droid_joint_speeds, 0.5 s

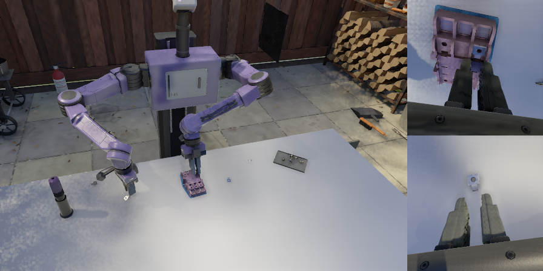R joints 82 67 89 100 -61 -98 -51, 494 -326 42, -3 7 -100, -92 -40 0, 19. L joints 103 8 67 101 53 82 -101, 469 -46 52, 37 2 -93, -8 100 -1, 14. Torso joints 664. Base. Camera 1320 -309 958, -74 25 -62, 29 96 4

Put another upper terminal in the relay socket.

[-0.06, -0.01, -0.04, -0.02, -0.09, 0.12, -0.05, 0.80, 0.00, 0.00, 0.00, 0.00, 0.00, 0.00, 0.00, 0.85, 0.000, 0.000, 0.000, 0.000]
